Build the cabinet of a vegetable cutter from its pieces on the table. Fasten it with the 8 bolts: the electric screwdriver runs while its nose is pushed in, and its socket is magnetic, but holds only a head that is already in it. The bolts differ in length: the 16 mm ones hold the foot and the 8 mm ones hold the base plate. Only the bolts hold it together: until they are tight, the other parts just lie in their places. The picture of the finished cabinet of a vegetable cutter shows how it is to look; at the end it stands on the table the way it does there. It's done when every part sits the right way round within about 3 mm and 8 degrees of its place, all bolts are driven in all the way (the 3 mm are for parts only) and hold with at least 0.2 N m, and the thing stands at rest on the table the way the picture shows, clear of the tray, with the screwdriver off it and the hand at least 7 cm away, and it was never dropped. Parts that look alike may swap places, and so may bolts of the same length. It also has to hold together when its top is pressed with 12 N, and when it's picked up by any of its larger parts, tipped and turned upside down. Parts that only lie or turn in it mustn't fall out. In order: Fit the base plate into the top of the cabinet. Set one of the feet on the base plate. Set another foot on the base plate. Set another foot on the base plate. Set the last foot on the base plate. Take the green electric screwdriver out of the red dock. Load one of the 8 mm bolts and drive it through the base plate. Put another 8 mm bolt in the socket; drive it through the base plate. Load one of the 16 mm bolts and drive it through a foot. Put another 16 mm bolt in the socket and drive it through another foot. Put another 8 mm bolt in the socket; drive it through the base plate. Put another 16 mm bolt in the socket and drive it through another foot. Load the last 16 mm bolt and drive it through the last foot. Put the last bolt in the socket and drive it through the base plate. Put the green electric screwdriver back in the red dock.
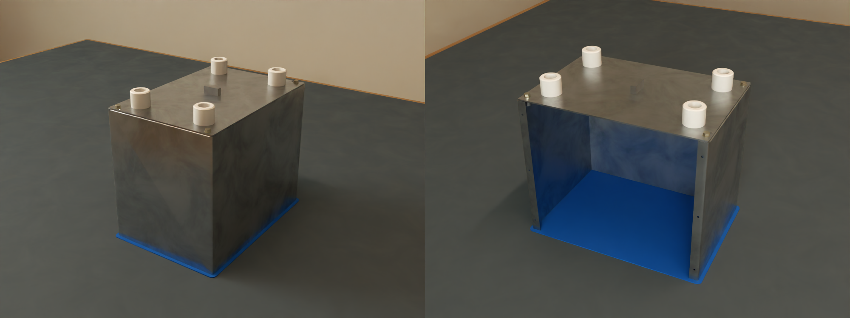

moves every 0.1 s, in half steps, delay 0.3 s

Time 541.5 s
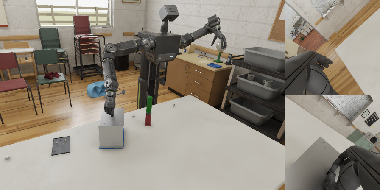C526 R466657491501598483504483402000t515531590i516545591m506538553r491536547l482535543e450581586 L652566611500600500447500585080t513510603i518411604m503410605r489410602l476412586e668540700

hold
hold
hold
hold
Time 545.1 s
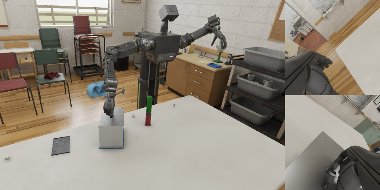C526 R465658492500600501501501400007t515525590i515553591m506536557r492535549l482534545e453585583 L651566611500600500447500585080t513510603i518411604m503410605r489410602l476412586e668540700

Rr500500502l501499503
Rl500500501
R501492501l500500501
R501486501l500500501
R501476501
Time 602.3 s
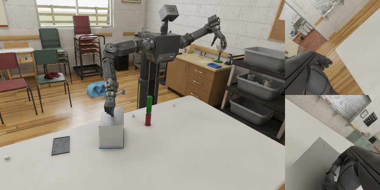C526 R466657491502598481503481402000t515531591i516545592m506537553r492536547l482535542e450581586 L651566611500600500447500585080t513510603i518411604m503410605r489410602l476412586e668540700

R500498503500500500500
hold
hold
Ri504485489
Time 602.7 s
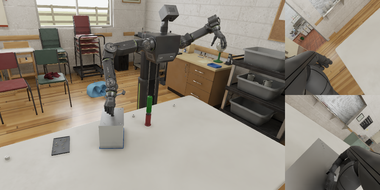C526 R466657491502597475502475403000t515530591i516545592m506537553r492536547l482535542e450580586 L651566611500600500447500585080t513510603i518411604m503410605r489410602l476412586e668540700

hold
R500498503500500500500
hold
hold
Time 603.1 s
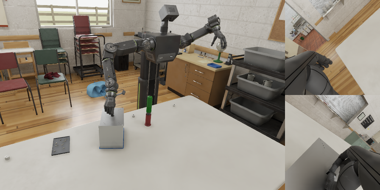C526 R466657491502597477503477403000t515531591i516545592m506537553r492536547l482535542e450581586 L651566611500600500447500585080t513510603i518411604m503410605r489410602l476412586e668540700

hold
hold
hold
Rt502516489
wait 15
R500498503501500501500
R499498501504500501500
R499500501506500500500
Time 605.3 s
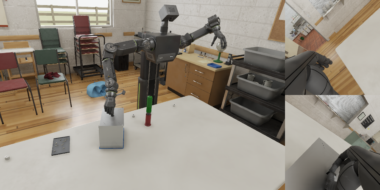C526 R466657491502597478502478403000t515531591i516545592m506537553r492536547l482535542e450581586 L651566611500600500447500585080t513510603i518411604m503410605r489410602l476412586e668540700

R499500501508500500500
R499500501504500499500
R499498501496500499500
R500496503490500499500i503486489
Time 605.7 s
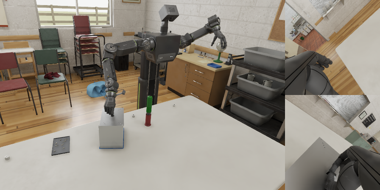C526 R466657491501598480502480402000t515531591i516545592m506537553r492536547l482535542e450581586 L652566611500600500447500585080t513510603i518411604m503410605r489410602l476412586e668540700

R500496503487500499500
R500498503503500500500
hold
hold
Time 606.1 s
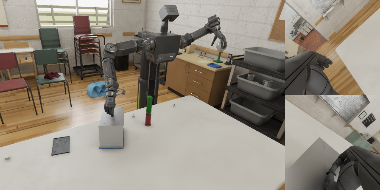C526 R466657491502598479502479402000t515530591i516545592m506537553r492536547l482535542e450581586 L652566611500600500447500585080t513510603i518411604m503410605r489410602l476412586e668540700

hold
hold
hold
hold
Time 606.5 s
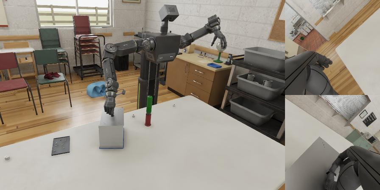C526 R466657491502598481502481402000t515531591i516545591m506537553r492536547l482535542e450581586 L651566611500600500447500585080t513510603i518411604m503410605r489410602l476412586e668540700

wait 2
R499498501503500500500
R499498501506500500500
R499498501510502501500
R499498501513502501500
R497498503516502501500
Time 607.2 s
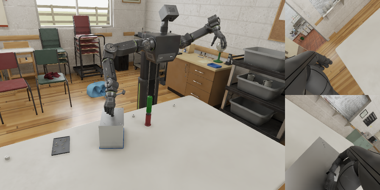C526 R466657491502598482502482402000t515531591i516545591m506537553r492536547l482535542e450581586 L651566611500600500447500585080t513510603i518411604m503410605r489410602l476412586e668540700

R497500503516502501500i503486490
R497500503516502501500
R499500504516502501500
R497498506514502500500
